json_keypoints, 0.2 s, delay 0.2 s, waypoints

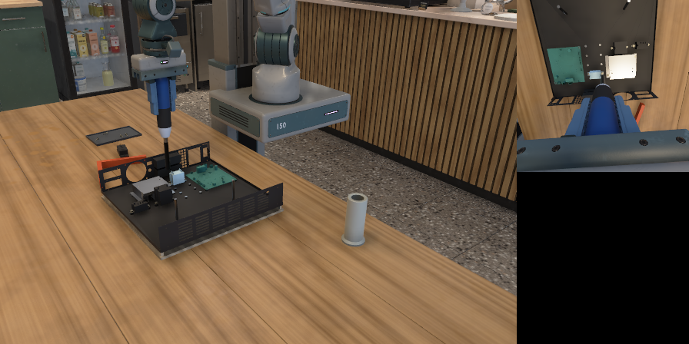R 198 -438 977, 0 -1 -100, 3 -100 1, 32. Base. Camera 1146 -868 1304, -72 54 -43, 59 81 0
{"arm": {"points": [198.4, -437.1, 1097.1, 197.6, -411.8, 976.9, 199.2, -464.1, 977.3]}, "base": [0.0, 0.0, 0.000]}

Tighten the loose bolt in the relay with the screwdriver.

{"arm": {"points": [198.9, -435.7, 1084.3, 198.3, -415.5, 964.1, 199.7, -457.8, 964.4]}, "base": [0.0, -0.1, 0.000]}
